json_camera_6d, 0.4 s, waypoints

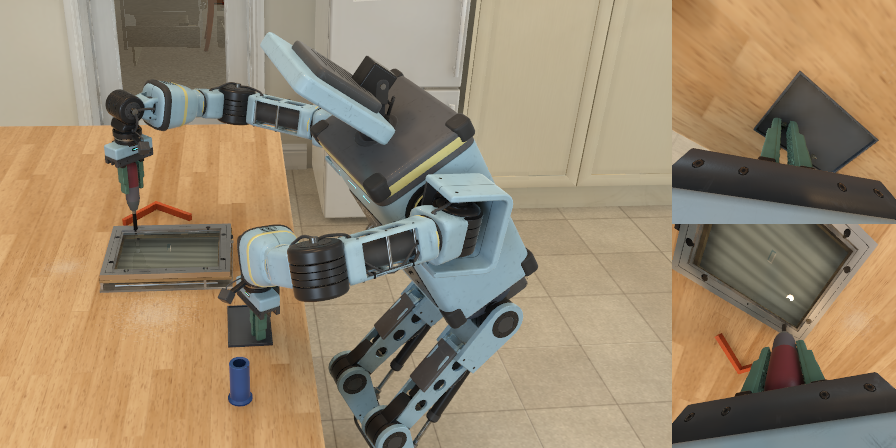R -509 -96 1951, -4 88 48, -61 36 -71, 34. L -169 235 1697, -3 88 48, -54 -42 73, 10. Base. Camera 1043, 4 -88 -48
{"right": {"position": [-0.509, -0.096, 1.951], "rotation": [0.790, 0.322, -0.522, -0.612, 0.356, -0.707], "gripper": 0.034}, "left": {"position": [-0.169, 0.235, 1.697], "rotation": [-0.840, 0.236, -0.489, -0.542, -0.421, 0.728], "gripper": 0.010}, "base": [0.000, 0.000, 0.000]}

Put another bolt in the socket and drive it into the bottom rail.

{"right": {"position": [-0.509, -0.092, 1.953], "rotation": [0.789, 0.322, -0.524, -0.613, 0.355, -0.705], "gripper": 0.025}, "left": {"position": [-0.162, 0.234, 1.702], "rotation": [-0.840, 0.237, -0.489, -0.542, -0.420, 0.728], "gripper": 0.010}, "base": [0.000, 0.000, 0.000]}
